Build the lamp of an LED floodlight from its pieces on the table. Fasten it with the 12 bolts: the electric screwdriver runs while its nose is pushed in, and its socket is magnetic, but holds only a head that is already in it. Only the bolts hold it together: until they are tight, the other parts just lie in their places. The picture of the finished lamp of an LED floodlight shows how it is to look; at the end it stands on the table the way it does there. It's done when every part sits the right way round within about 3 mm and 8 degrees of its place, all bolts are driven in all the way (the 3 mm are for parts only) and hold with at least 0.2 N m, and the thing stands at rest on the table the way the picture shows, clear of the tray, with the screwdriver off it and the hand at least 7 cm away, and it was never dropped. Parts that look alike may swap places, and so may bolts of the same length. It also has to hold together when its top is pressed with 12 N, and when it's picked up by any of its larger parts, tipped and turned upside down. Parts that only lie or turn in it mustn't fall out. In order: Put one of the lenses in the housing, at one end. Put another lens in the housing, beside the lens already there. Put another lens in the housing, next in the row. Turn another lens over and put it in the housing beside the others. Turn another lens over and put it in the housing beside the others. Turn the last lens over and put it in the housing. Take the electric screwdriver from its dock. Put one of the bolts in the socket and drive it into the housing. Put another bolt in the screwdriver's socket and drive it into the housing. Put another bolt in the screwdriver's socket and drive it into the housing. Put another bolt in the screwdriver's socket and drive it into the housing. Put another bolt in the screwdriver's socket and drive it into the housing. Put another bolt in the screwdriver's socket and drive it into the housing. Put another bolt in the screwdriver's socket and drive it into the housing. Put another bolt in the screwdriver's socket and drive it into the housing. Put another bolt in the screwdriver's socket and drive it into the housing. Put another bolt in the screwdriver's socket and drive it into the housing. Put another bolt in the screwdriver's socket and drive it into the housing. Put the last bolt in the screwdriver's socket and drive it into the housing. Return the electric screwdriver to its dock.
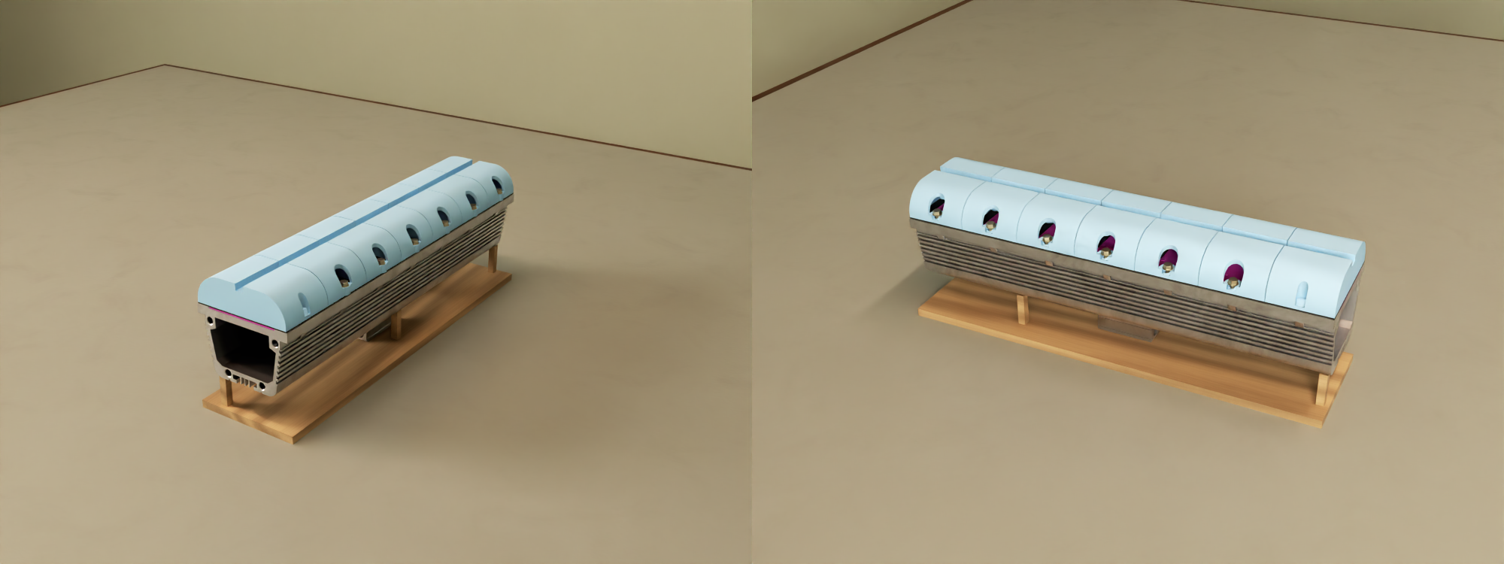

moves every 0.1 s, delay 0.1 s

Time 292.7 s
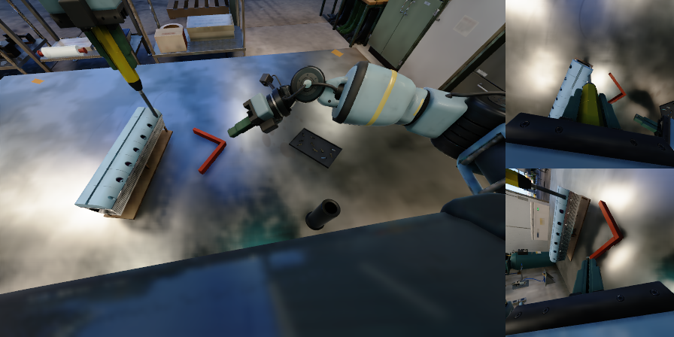C559 R484587327416553487538573557002e601555300 L428554350501600500599499516030e407516277

R461490495533483521500e477530502 L499504500
R461490494533485521500 L499504500
R462489494533487520500
R464489495532489519500
R468493495528492516500 L499505500
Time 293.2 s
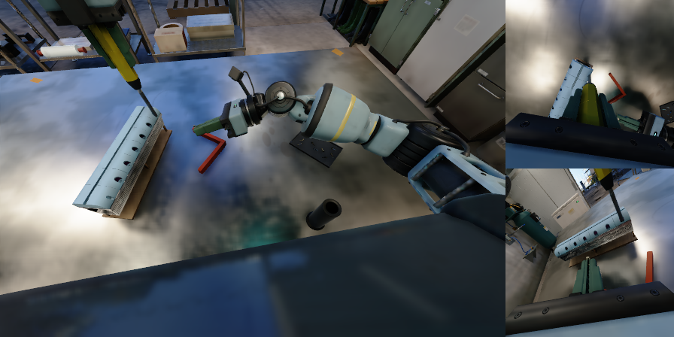C559 R464580323405527486494528596002e587570300 L428553349502600500599498516030e406515277

R474496495520495512500
R482498497512497507500
R489500499506498503500
R495500500
hold
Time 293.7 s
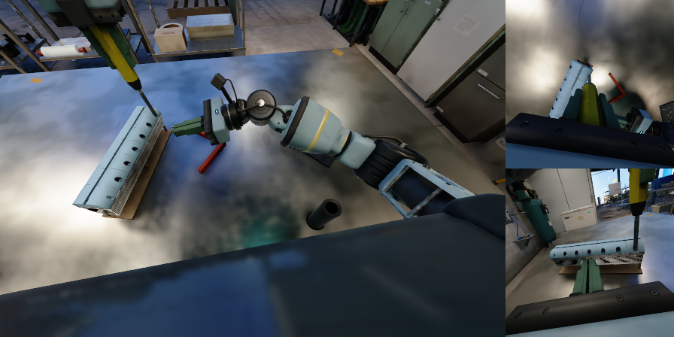C559 R453578322403516484484499599002e575580297 L428554349502600500599498516030e406515277

hold
R500501500
hold
hold
hold
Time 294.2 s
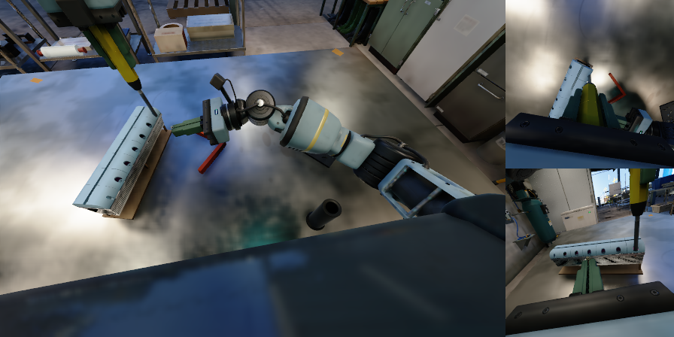C559 R453578322403517484484500599002e575580297 L428554349502600500599498516030e406515277

L499505500
hold
L500504501
L500504501
hold
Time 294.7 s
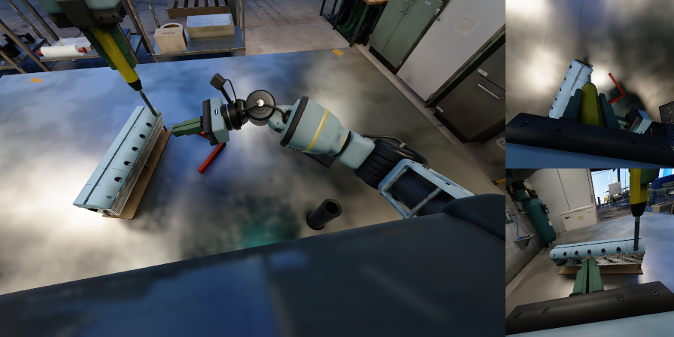C559 R453578322403517484484500599002e575580298 L428554349502600500599498517029e406516277

L499504500
hold
hold
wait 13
L499502500
L500499500
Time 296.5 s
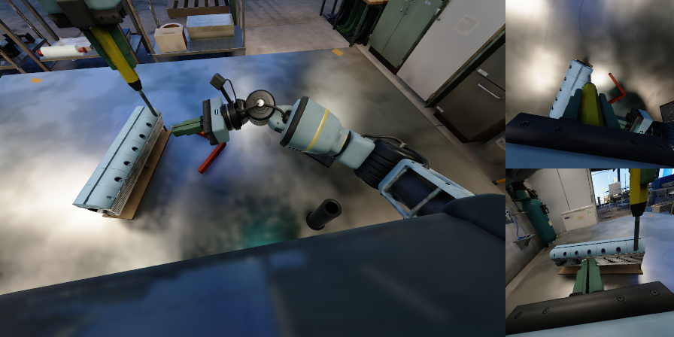C559 R453578322403517484484500599002e575580297 L428554349502600500599498516029e406516277

L500493500
L500486500
L501477498
L504474495e506485497
L510474489
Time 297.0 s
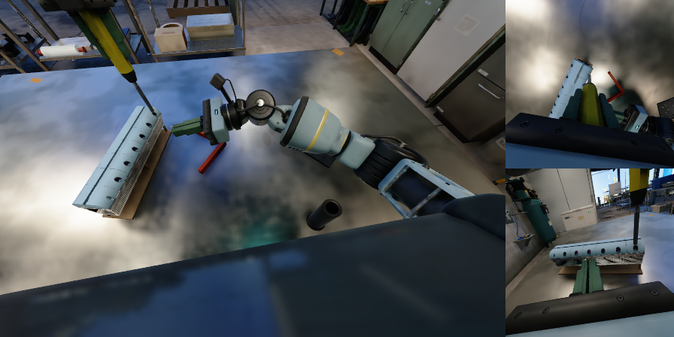C559 R453578322403517484484500599002e575580297 L428547349501600500599499516029e408513277

L517477482
L524481476
L530483471
L534485468e492488490
L534487467
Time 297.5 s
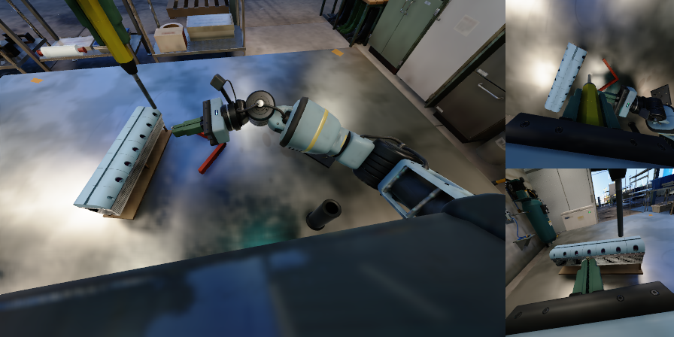C559 R453579322403517484484500599002e575580297 L440537337501600500599499516029e405507273

L529490471
L523495478
L515499487
L507501494
L502501498
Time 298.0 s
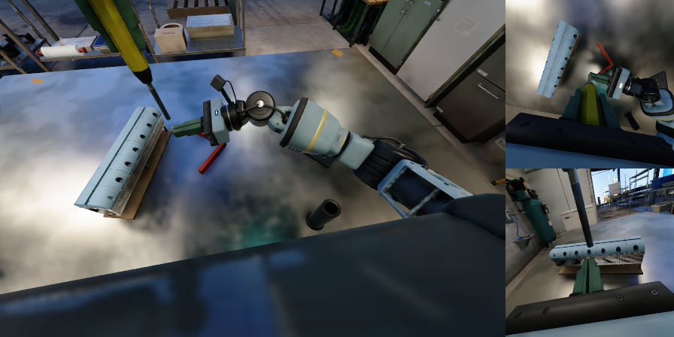C559 R453579322403517484484500599002e575581297 L452534325501600500599499516029e403504270

hold
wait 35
L500500499
L500502497e498498497
L500504495
L500504496
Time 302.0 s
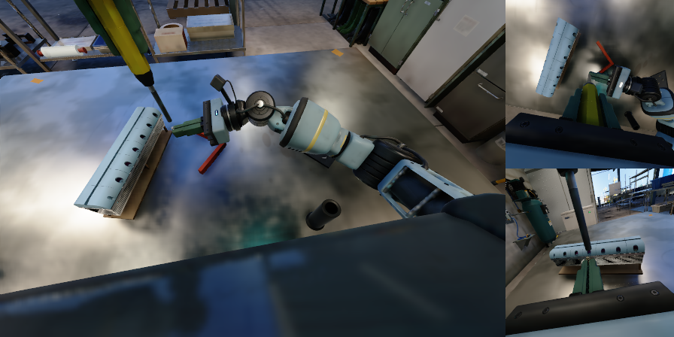C559 R453579322403517484484500599002e575580297 L452535324501600500599499516029e403503270

L500505498
R500499500 L500506500
L500506500
L500505500
L499504500
